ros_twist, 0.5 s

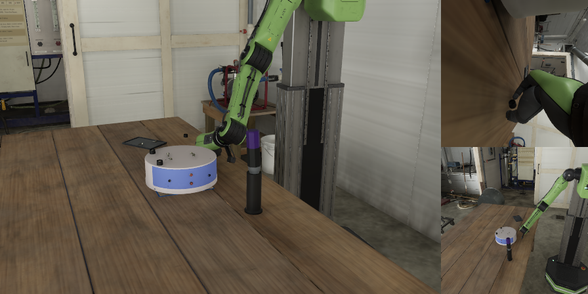R 102 -506 13, -71 37 -59, -47 -88 1, 17, tips 15 24 124, 15 70 125, 6 43 74, -10 40 66. Base. Camera 1504 -913 508, -91 29 -31, 30 95 -1

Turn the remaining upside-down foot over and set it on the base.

twist: {linear: {x: 0.000, y: 0.000, z: 0.000}, angular: {x: 0.00, y: 0.00, z: 0.00}}
gripper: {position: 0.006}
thumb: {thumb_x: -0.001, thumb_y: 0.009, thumb_z: 0.000}
index: {index_x: 0.001, index_y: -0.008, index_z: 0.000}
middle: {middle_x: 0.000, middle_y: 0.000, middle_z: 0.000}
ring: {ring_x: 0.000, ring_y: 0.000, ring_z: 0.000}
cmd_vel: {linear: {x: 0.000, y: 0.000}, angular: {z: 0.000}}
